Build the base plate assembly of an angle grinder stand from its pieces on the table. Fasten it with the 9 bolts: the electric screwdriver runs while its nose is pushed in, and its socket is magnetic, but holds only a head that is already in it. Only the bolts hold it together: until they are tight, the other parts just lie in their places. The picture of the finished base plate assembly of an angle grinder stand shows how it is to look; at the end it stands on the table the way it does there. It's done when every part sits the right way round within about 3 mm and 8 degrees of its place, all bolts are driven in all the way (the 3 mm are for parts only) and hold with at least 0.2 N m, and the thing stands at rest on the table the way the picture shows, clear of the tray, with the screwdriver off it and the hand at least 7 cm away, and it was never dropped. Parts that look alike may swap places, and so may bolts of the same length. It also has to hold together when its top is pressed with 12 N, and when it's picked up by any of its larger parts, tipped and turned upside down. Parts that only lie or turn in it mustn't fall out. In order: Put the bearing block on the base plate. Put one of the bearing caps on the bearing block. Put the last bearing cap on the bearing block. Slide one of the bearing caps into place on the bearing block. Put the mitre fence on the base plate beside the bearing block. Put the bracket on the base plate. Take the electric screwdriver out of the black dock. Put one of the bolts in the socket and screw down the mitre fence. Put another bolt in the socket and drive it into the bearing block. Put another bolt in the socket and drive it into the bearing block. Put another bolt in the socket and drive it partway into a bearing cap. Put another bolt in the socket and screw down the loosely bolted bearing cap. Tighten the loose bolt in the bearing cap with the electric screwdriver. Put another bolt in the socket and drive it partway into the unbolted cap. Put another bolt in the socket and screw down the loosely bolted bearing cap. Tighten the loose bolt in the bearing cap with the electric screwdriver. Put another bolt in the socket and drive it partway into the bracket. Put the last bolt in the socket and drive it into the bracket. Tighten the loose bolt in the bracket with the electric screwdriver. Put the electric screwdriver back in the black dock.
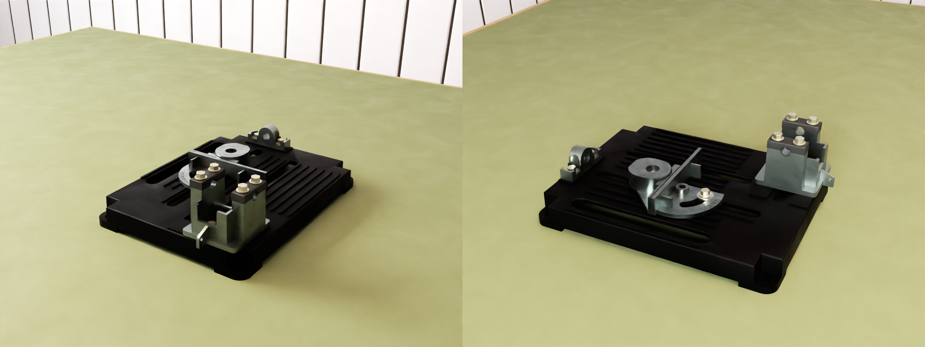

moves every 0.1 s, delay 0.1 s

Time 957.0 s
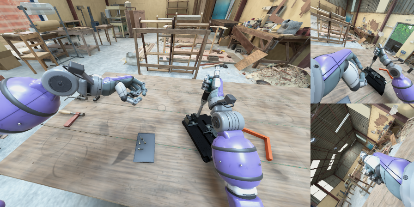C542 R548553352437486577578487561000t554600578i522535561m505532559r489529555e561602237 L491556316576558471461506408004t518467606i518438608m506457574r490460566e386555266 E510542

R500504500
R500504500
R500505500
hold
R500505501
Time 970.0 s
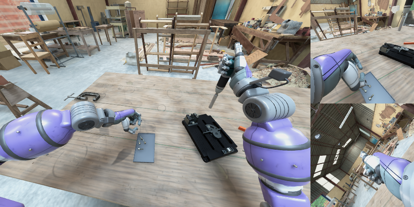C542 R553528346427486567568487572000t554600578i522535561m505531559r489529555e580593245 L481601320545588486469501405004t517467606i518438608m506457574r490460566e386561263 E510542

R481460476500489499500 L498539498505496518500
R475464476500489499500 L499532499504497515500
R468468478500490500500 L499526499503498511500
R463472481500490500500 L500520500502499506500
R457476482500490499500 L500514500
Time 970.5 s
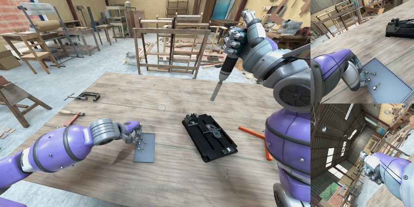C542 R539508334416486552553487584000t554600578i522535561m505532559r489529555e587583253 L479620320521598494474500403004t517467606i518438608m506457574r490460566e394573264 E510542

R455481484500491499500e487488525
R452484485500491500500 L500502499
R451487487500491500500
R450490489500492499500
R449493491500492499500e473493521
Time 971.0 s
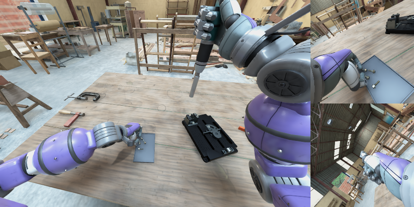C542 R514500322408485537539487591000t554600578i522535561m505532559r489529555e578579263 L479623316520598495474500403004t517467606i518438608m506457574r490460566e395576260 E510542

R449496493500492499500e485488517
R448499494500492499500e495482517
R450501495500493500500e499479517 L500500500
R451503497500493500500e498478517
R458503498500494499500e497479514
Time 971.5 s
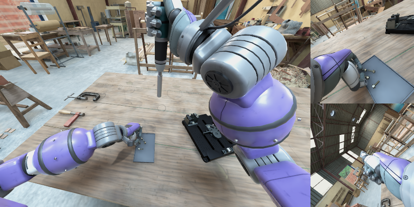C542 R486498322404485524526486596000t554600578i522535561m505532559r489529555e569571277 L479622320520598495474500403004t517467606i518438608m506457574r490460566e395575263 E510542

R469503498500496499500e494485510
R482502498500498499500
R493501499
hold
hold
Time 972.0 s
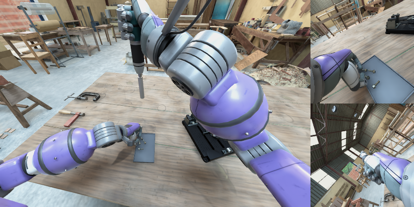C542 R474501317403486518520486597000t554600578i522535561m505532559r489529555e566566278 L479623316520598495474500403004t517467606i518438608m506457574r490460566e396576260 E510542

hold
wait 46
L504501499
L510503498
L514504497
L514504497e510508505
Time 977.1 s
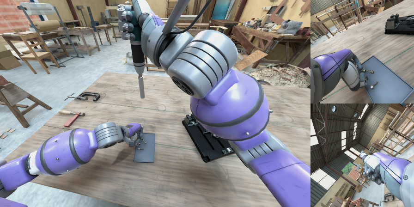C542 R474501317403486518520486597000t554600578i522535561m505532559r489529555e566566277 L481624316520598495474500403004t517467606i518438608m506457574r490460566e397578260 E510542

L510505497
L505507498
L501507499
hold
hold
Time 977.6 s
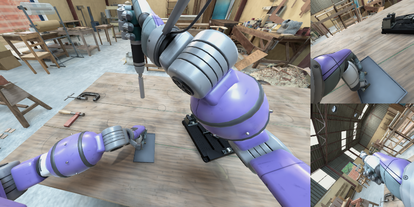C542 R474501317403486518520486597000t554600578i522535561m505532559r489529555e566566278 L485627314520598495474500403004t517467606i518438608m506457574r490460566e400581261 E510542

hold
hold
hold
hold
L499500500
L499501500
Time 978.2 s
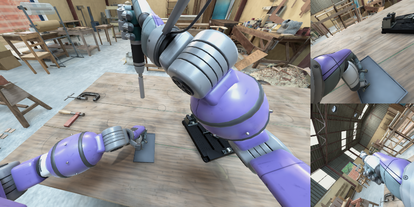C542 R474501317403486518520486597000t554600578i522535561m505532559r489529555e566566277 L485627314520598495474500403004t517467606i518438608m506457574r490460566e400581260 E510542

L500502500
L500502500
L500502500
L500503500
L500500500
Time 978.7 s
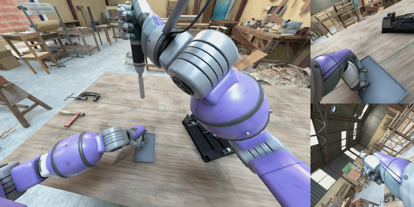C542 R474501317403486518520486597000t554600578i522535561m505532559r489529555e566566278 L485627315520598495474500403004t517467606i518439608m506457574r490460566e400581260 E510542

L500499499i499499501
hold
hold
hold
Li500499500
hold
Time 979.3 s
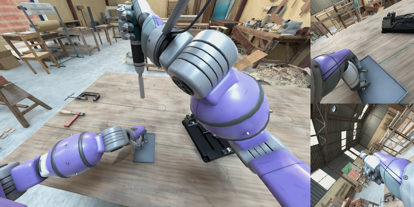C542 R474501317403486518520486597000t554600578i522535561m505532559r489529555e566566278 L485627314520598495474500403004t517467606i518438608m506457574r490460566e400581260 E510542

Lt500499501i500501500
Lt500499500
Lt500497499i500503499m500500499r500500499
Lt501495498i501505498m500500497r500500497
Lt501495497i501506497m500500497
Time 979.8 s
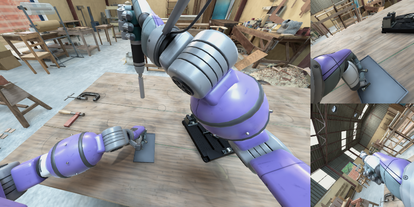C542 R474501317403486518520486597000t554600578i522535561m505532559r489529555e566566277 L485627314520598495474500403002t518465606i518440607m506457573r490460565e400581260 E510542

Lt501496498m500500497r500500497
Lt500497499m500500497r500500497
Li500502500m500500497r500500497
Lt500498500m500500497r500500497
Lt500498500i500502500m500500497r500499497
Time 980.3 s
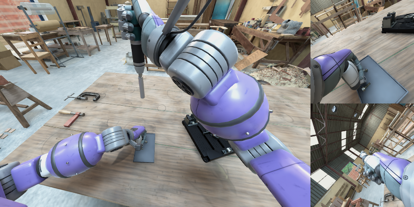C542 R474501317403486518520486597000t554600578i522535561m505532559r489529555e566566277 L485627314520598495474500403000t518460603i519446605m506457568r490460560e400581260 E510542

Lt499504503i499497503m500500506r500501506
Lr500501506
Lr500500506
hold
Lm500499502
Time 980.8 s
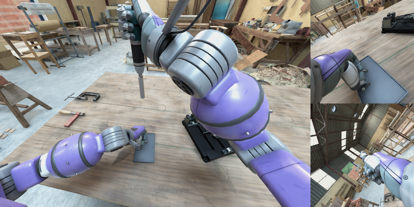C542 R474501317403486518520486597000t554600578i522535561m505532559r489529555e566566278 L485627315520598495474500403000t518463606i518443608m506457573r490460565e400581260 E510542

hold
hold
Li500499500
Lt500501500i500497500
Lt500502500
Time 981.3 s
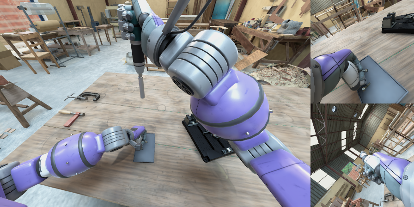C542 R474501317403486518520486597000t554600578i522535561m505532559r489529555e566566278 L485627315520598495474500403000t517464607i519443608m506456575r490460566e400581260 E510542

Li499497501
Lt500501500
L500501500
L500502500
hold
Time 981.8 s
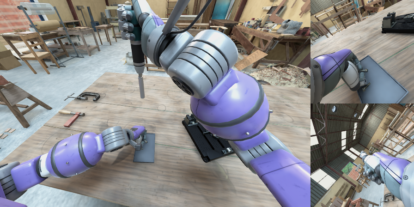C542 R474501317403486518520486597000t554600578i522535561m505532559r489529555e566566278 L485627315520598495474500403002t517465606i518440608m506456575r490460566e400581260 E510542

L500500500
hold
Li500500501
hold
hold
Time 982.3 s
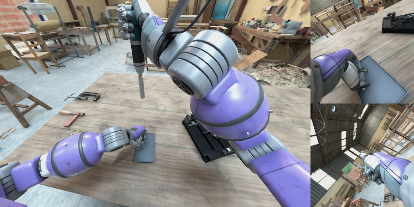C542 R474501317403486518520486597000t554600578i522535561m505532559r489529555e566566278 L485627315520598495474500403002t517465606i518440608m506456575r490460566e400581260 E510542

hold
hold
L500497499
L500491499
L500486500
L500486500i500501499
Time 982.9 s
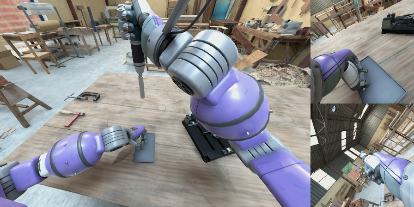C542 R474501317403486518520486597000t554600578i522535561m505532559r489529555e566566277 L485626314520598495474500403002t517465606i518440609m506456575r490460566e400581261 E510542

L501489500
hold
L500499500
hold
hold
hold
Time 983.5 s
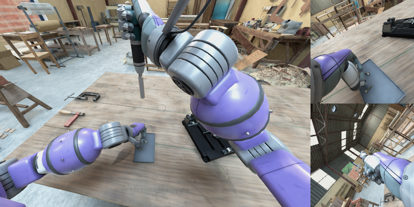C542 R474501317403486518520486597000t554600578i522535561m505532559r489529555e566566277 L485621314520598495474500403002t517465606i518441608m506456575r490460566e400579262 E510542

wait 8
L497500501t500501500i500499500
L492502502
L487504503t500502500i500498500
L487504504
L490503503
L495502501
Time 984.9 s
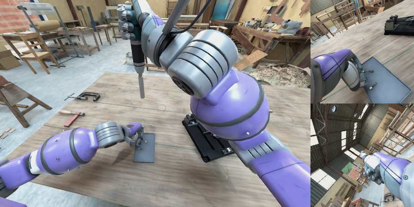C542 R474501317403486518520486597000t554600578i522535561m505532559r489529555e566566277 L481622316520598495474500403004t517467606i518439608m506456575r490460566e397577260 E510542

L498501500
L500500500500501500500
hold
hold
hold
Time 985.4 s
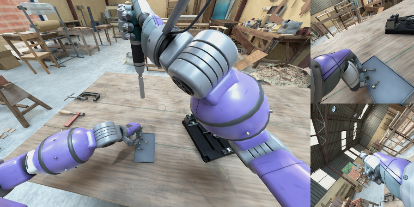C542 R474501317403486518520486597000t554600578i522535561m505532559r489529555e566566278 L479623316520598495473500404005t517467606i518439608m506456575r490460566e395576260 E510542

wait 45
L501500500500501500500
L504501499500504500500
L508501499500509500500
L511501499500513500500
L512502499500514500500t500499500i500501500
L511502498500514500500
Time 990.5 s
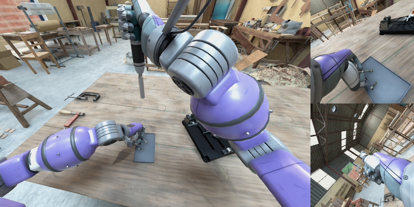C542 R474501317403486518520486597000t554600578i522535561m505532559r489529555e566566278 L483623316519598492462500408005t517467606i518439608m506456575r490460566e396576262 E510542

L510502498500512500500
L507503499500508500500
L504505499500505500500
L501507500
L500506499
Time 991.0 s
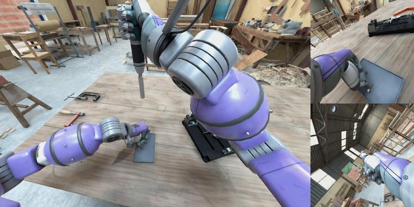C542 R474501317403486518520486597000t554600578i522535561m505532559r489529555e566566277 L487625315517598489445500416004t517466606i518440608m506456575r490460566e398575265 E510542

hold
hold
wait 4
L500501501
L500502501
L500502500
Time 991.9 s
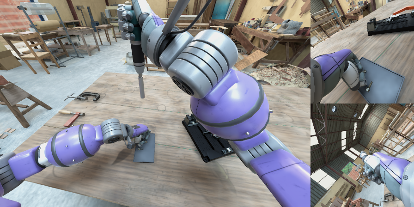C542 R474501317403486518520486597000t554600578i522535561m505532559r489529555e566566278 L487627315517598489445500416004t517466606i518440608m506456575r490460566e398576264 E510542

L499502500
L499502500
L500502500
L500502500
L500502500
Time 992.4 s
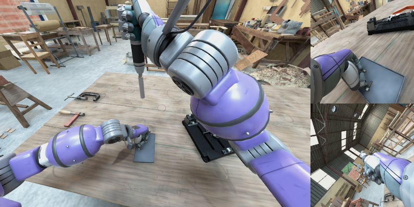C542 R474501317403486518520486597000t554600578i522535561m505532559r489529555e566566277 L487628315517598489445500416004t517466606i518440608m506456575r490460566e398576264 E510542

hold
L500501500
L500502500
hold
L500500500
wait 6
Lt500499500i500503500
Li500502499m500500499
Lt500497498i500504498m500500497r500500498
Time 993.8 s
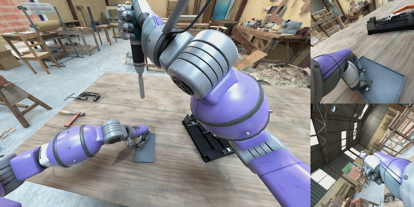C542 R474501317403486518520486597000t554600578i522535561m505532559r489529555e566566278 L487629315517598489445500416002t517466606i518441608m506456575r490460566e399577264 E510542

Lt501494497i501505497r500500497
Lm500500497r500500497
Li501503499m500500497r500500497
Lt500497500i500503500m500500497r500500497
Lm500500497r500500497
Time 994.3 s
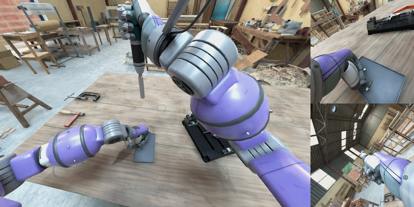C542 R474501317403486518520486597000t554600578i522535561m505532559r489529555e566566277 L487629315517598489445500416000t518461604i519445606m506456570r490459562e399577264 E510542

Lt500497499i500504499m500500497r500499497
Lt500496498i501504498m500500497r500499497
Lt500499500i500501500m500500497r500499497
Lt500498499i500502499r500499498
Lt500496498i500504498m500499498
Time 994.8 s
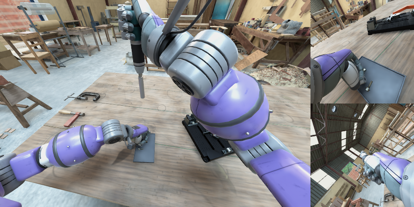C542 R474501317403486518520486597000t554600578i522535561m505532559r489529555e566566278 L487628315517598489445500416000t518461605i519446607m507456565r490458557e399576264 E510542

Li501505498
Lt500495498r500499500
Lm500500499
Lr500499499
hold
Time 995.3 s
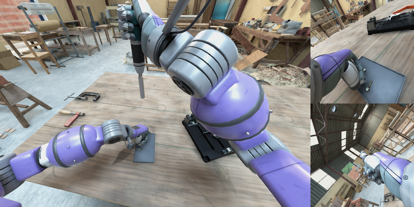C542 R474501317403486518520486597000t554600578i522535561m505532559r489529555e566566278 L487628315517598489445500416000t518461605i519446607m507455563r490457556e399576264 E510542

Li501505497
hold
hold
L500499500t501496498i501504497
L500496500
L500493500t500497499i500504498
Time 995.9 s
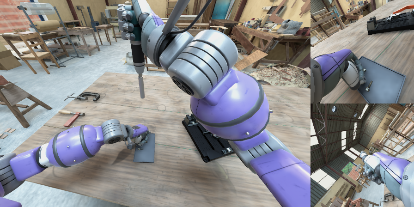C542 R474501317403486518520486597000t554600578i522535561m505532559r489529555e566566278 L487628315517598489445500416000t518461605i519446607m507455563r490456555e398576264 E510542

L500489499
L500487499i500503498
L500487500i501504498
L500490501
L500494501
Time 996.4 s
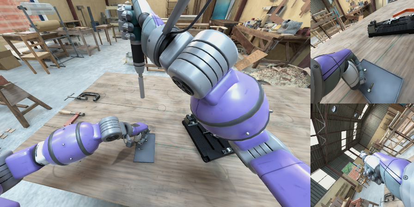C542 R474500317403486518520486597000t554600578i522535561m505532559r489529555e566566278 L487623315517598489445500416000t518461605i519446607m507455563r490456555e398575265 E510542

L500498500r500500501
hold
hold
hold
Lr500501500
hold
Lm500500501
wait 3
Lt501497499
hold
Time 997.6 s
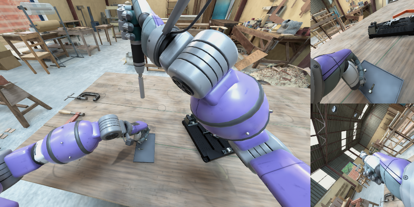C542 R474501317403486518520486597000t554600578i522535561m505532559r489529555e566566277 L487621315517598489445500416000t518461606i519446607m507455564r490457556e397574265 E510542

hold
hold
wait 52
L501499500
L504496499497500497500
L508491497494499494500
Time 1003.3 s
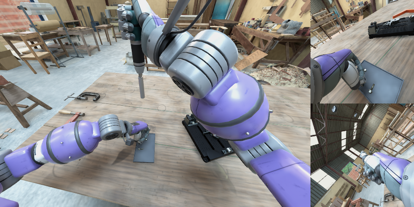C542 R474501317403486518520486597000t554600578i522535561m505532559r489529555e566566277 L487621315517598489445500416000t518461606i519446607m507455564r490457556e398574266 E510542

L513485496490498491500
L517480494488498489500
L517479495487499487500
L516478495487499486500
L514479496488499486500
